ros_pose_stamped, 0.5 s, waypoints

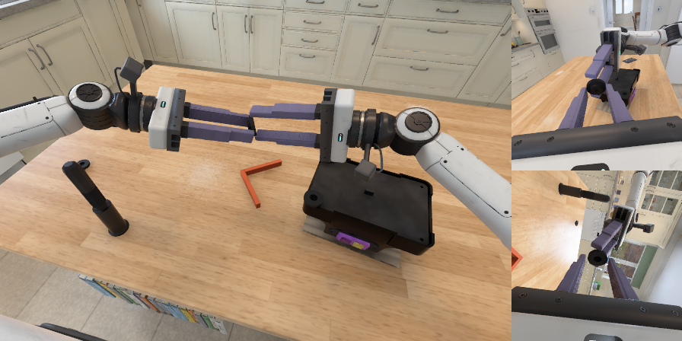R 528 114 262, 5 99 -16, -6 16 98, 47. L 515 139 256, 36 -90 -26, -93 -37 0, 39. Base. Head 15 47. Camera 147 21 549, 66 18 -73, 26 -97 0
right_pose: {position: {x: 0.5276, y: 0.1143, z: 0.2615}, orientation: {x: -0.007, y: 0.761, z: 0.647, w: 0.041}}
right_gripper: {position: 0.0467}
left_pose: {position: {x: 0.5151, y: 0.1393, z: 0.2557}, orientation: {x: 0.657, y: -0.445, z: 0.504, w: 0.340}}
left_gripper: {position: 0.0389}
base: {forward: 0.0000, left: 0.0000, turn_left: 0.000}
head: {pan: 0.261, tilt: 0.821}

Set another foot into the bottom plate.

right_pose: {position: {x: 0.5277, y: 0.1141, z: 0.2617}, orientation: {x: -0.008, y: 0.762, z: 0.646, w: 0.041}}
right_gripper: {position: 0.0293}
left_gripper: {position: 0.0559}
base: {forward: 0.0000, left: -0.0001, turn_left: 0.000}
